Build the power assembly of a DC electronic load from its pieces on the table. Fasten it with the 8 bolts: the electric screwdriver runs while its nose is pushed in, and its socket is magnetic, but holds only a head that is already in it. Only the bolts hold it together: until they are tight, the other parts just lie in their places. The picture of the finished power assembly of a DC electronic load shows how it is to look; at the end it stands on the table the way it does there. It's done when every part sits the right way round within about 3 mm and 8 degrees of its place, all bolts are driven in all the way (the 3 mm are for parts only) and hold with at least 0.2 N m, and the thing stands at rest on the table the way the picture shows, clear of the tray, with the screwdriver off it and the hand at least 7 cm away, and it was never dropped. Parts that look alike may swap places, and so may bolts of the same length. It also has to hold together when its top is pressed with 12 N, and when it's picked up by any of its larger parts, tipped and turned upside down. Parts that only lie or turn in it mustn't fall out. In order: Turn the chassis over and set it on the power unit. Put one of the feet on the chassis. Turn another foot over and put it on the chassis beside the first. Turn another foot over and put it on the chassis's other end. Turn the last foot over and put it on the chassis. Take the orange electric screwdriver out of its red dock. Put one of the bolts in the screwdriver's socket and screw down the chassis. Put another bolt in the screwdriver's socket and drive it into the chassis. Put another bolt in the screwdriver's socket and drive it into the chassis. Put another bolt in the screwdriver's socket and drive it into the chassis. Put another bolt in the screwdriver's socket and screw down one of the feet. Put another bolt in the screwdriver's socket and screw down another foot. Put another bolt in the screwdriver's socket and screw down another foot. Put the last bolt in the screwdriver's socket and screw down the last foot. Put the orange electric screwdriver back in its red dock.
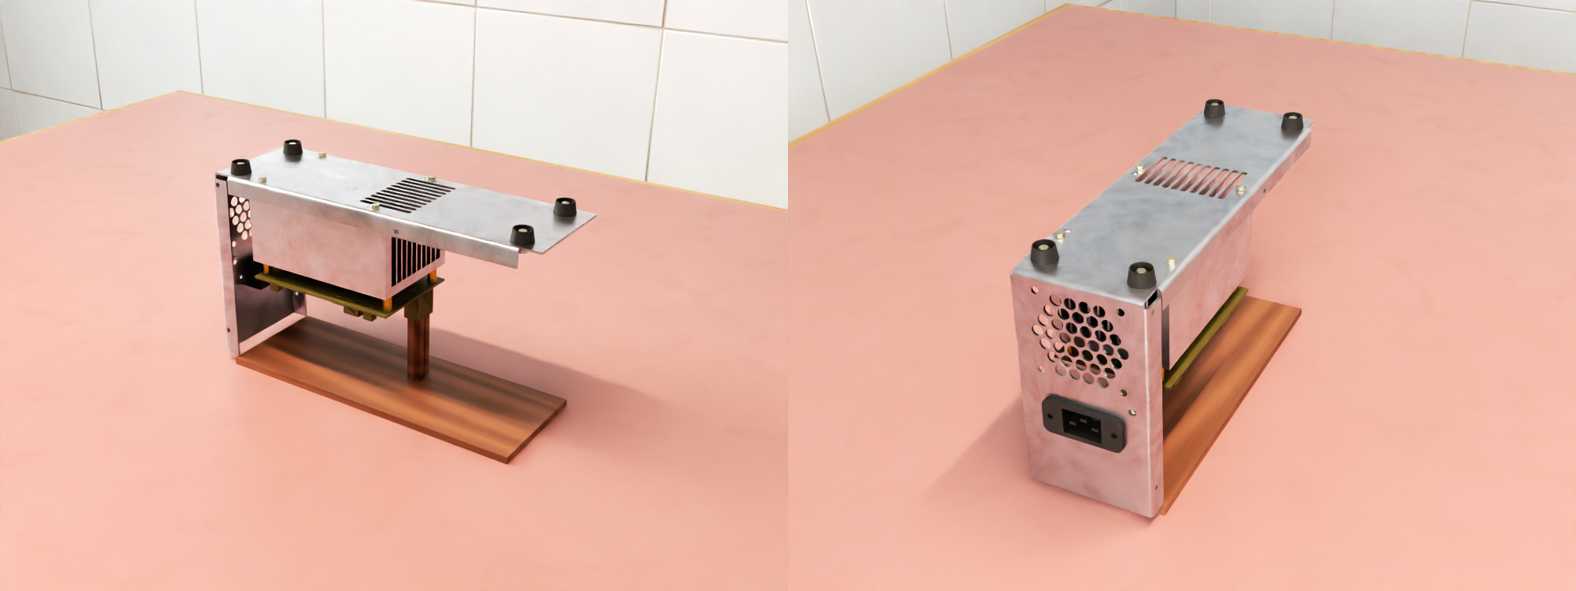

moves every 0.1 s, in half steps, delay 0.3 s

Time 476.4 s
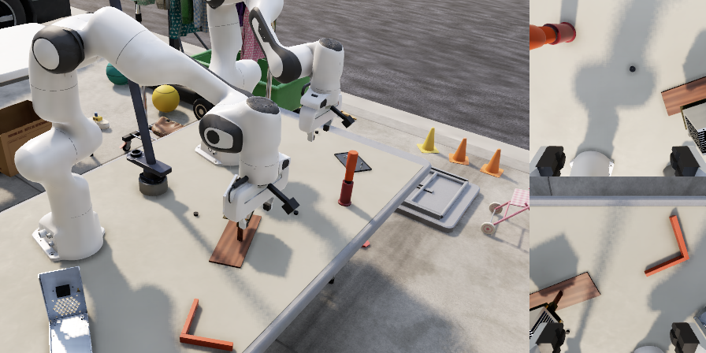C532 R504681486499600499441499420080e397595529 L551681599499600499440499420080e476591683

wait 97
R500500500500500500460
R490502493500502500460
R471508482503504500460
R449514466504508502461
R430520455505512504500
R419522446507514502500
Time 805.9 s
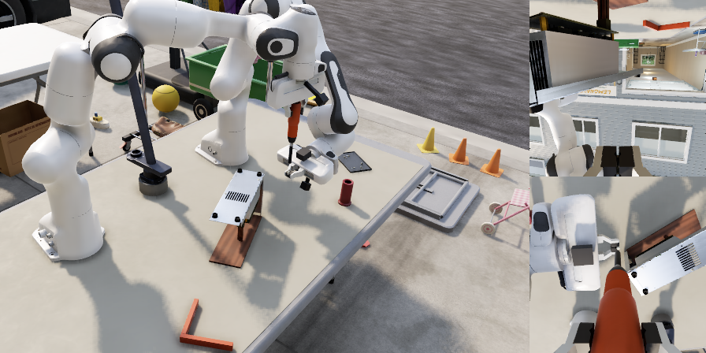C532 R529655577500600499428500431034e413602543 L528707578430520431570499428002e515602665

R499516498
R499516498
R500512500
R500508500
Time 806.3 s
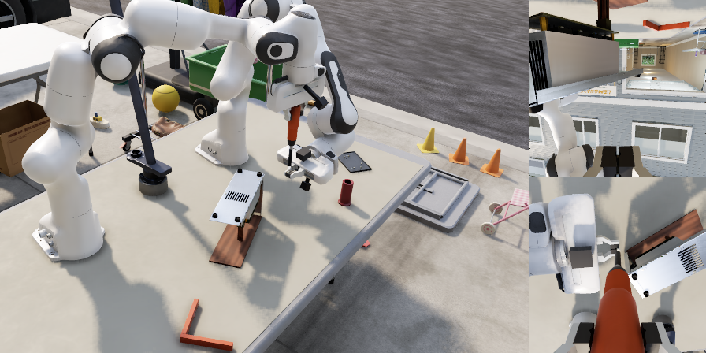C532 R529658577500600499428499431034e413602543 L528707578430520432570499428002e515602665

R500506503
R500506503
R498504501
R499502498
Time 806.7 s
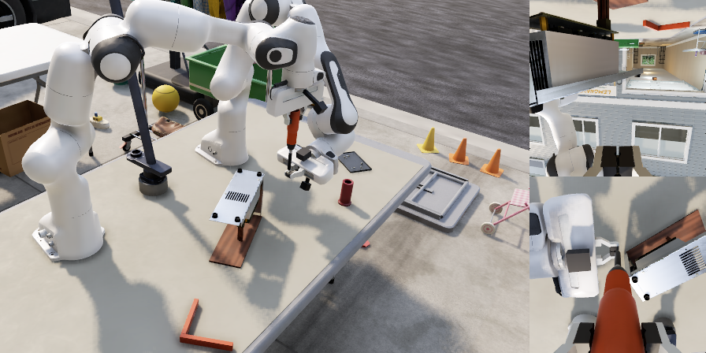C532 R529661577500600499428500431034e413602543 L528707578430520432570499428002e515602665

R499502498
R500502500
L500498500
hold
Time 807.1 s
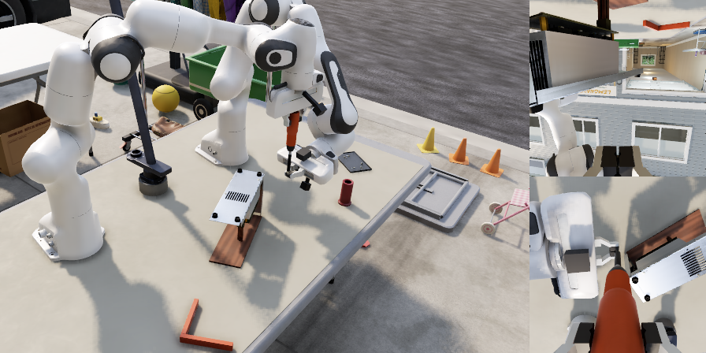C532 R529662577500600499428500431034e413602543 L528707578430520431570499428002e515602665

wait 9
R500502500500492500500
R500502500500468500500
R500502500500444500500
R500500500500434500500
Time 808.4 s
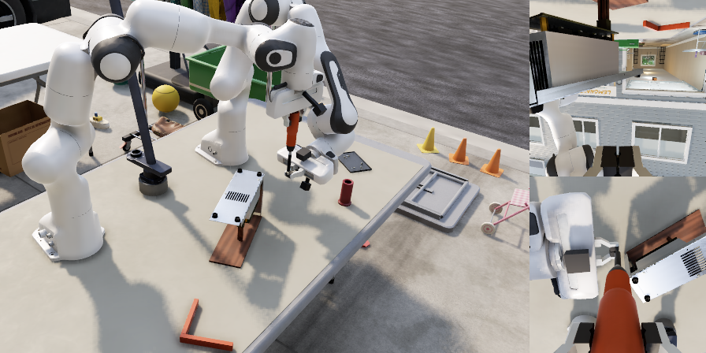C532 R529662577500600499428500431034e413602543 L528707578430520432570499428002e515602665

R501500502499434498500
R501500502500434500500
R501502502500436500500
R498502501500436500500
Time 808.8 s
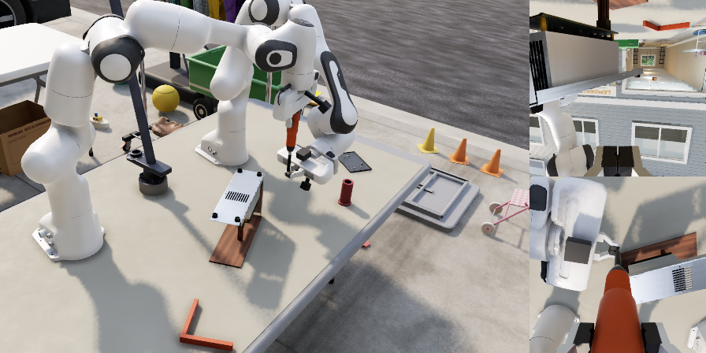C532 R529662577500600499455499411034e413602542 L528707578430520431570499428001e515602665

R498502501500434500500
R500502500502434499500
R500500500502434499500
R500496500500434500500
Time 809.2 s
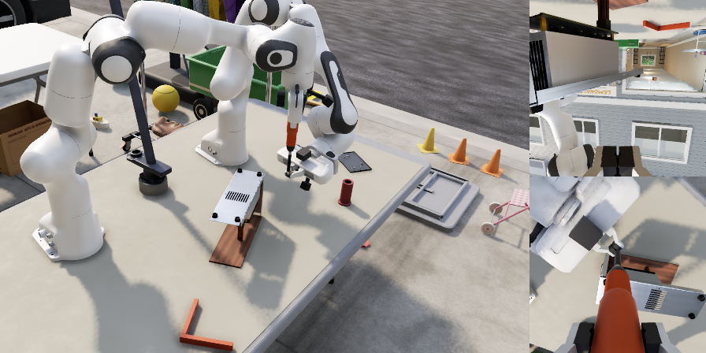C532 R529662578501600499502499400034e413602541 L528707578430520432570499428002e515602665

R500498500500434500500
R501498502500436500500
R501498502500436500500
R500498503500434500500
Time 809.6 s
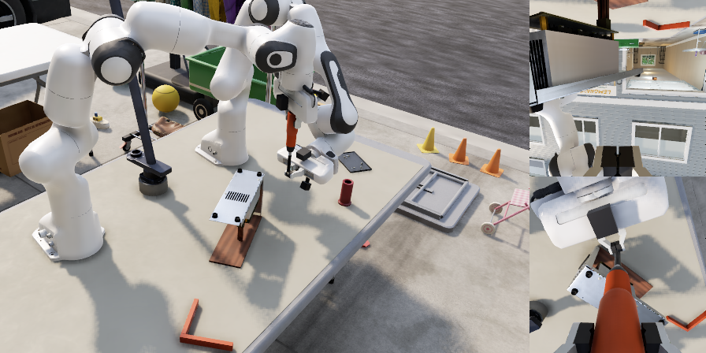C532 R528663578501600499549498413034e414602540 L528707578430520431570498428002e515602665

R500498503500442500500
R500498503502468499500
R500498500
hold
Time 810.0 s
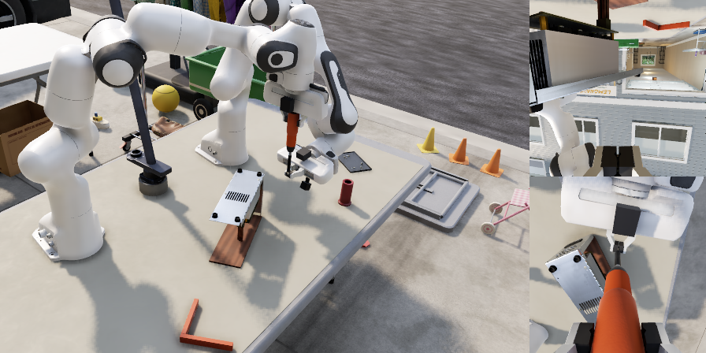C532 R528663578502600499584498446034e414602539 L528707578430520431570499428001e515602665

hold
hold
hold
hold
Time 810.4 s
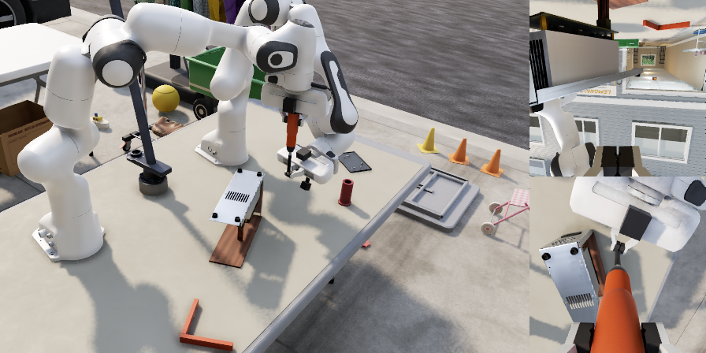C532 R528663578502600500591498458034e414602539 L528707578430520431570499428002e515602665

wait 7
L500502500500500500514
L500502500500500500508
hold
hold
hold
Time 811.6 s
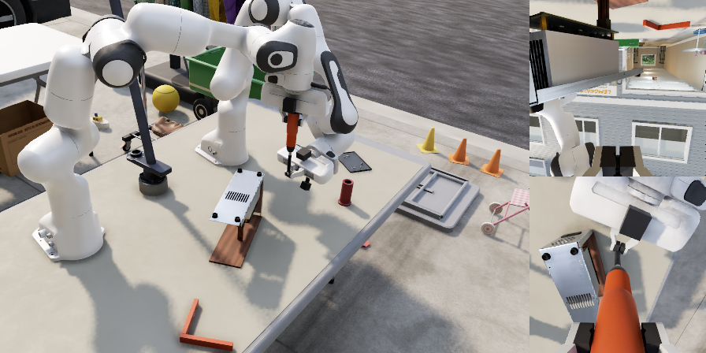C532 R528663579502600500591498458034e414602539 L528707578430519432570498428010e515602665

hold
R500498500498498501500 L503498500
L517496515
L534494532500500497500
L543500550499502486503
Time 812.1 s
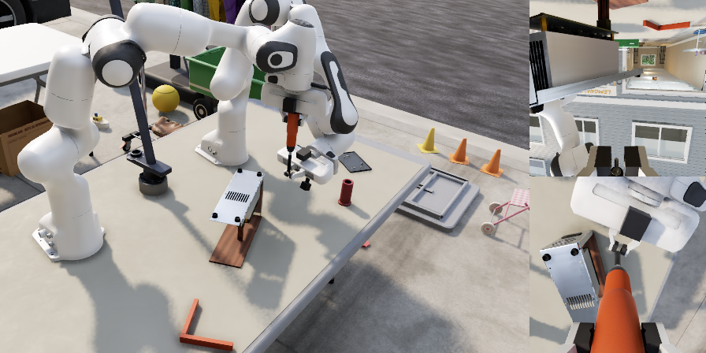C532 R528663578502600500591498458034e414602539 L528707578430520432570499428009e515602665

R499496498500502500500 L540508562497506477503
R492486493500508500500 L540518572497508470503
R483480485500516500500 L542524574498508464503
R471484475500526500500 L542524571498510461496
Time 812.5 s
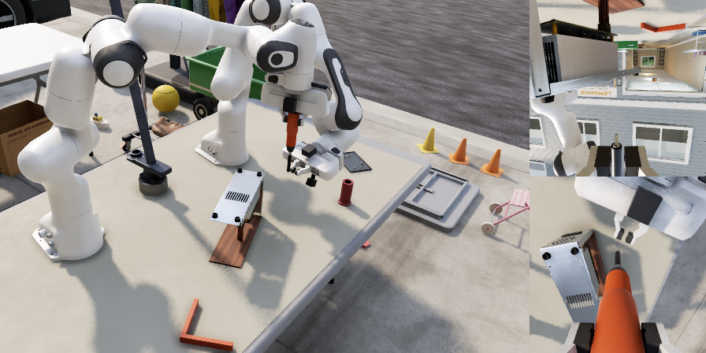C532 R528663578502600500591498459034e414603539 L534706584430522432569495428009e515601667

R463496468500534500500 L542524571499512463500
R459502463500538500500 L543524573499514463500
R456502463500538500500 L543526576501514462500
R458502462500538500500 L541526577502516463500
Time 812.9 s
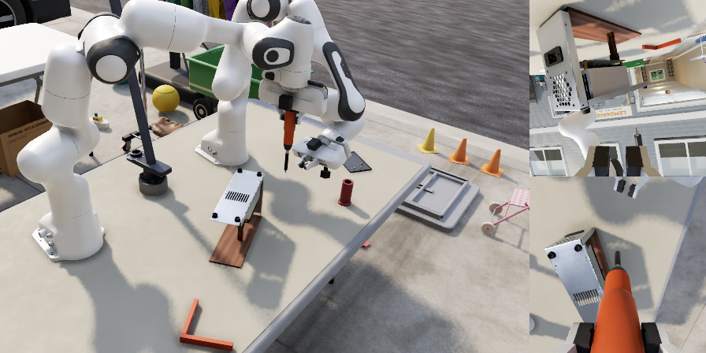C532 R525660576502600499586498449034e410600539 L542710599434537435562478425007e512599671

R459504463500538500500 L538524576502518463500
R459506463498538501500 L538524576500518464500
R459504463498538501500 L541522577502518466500
R458502464500538500500 L543524576504520466500
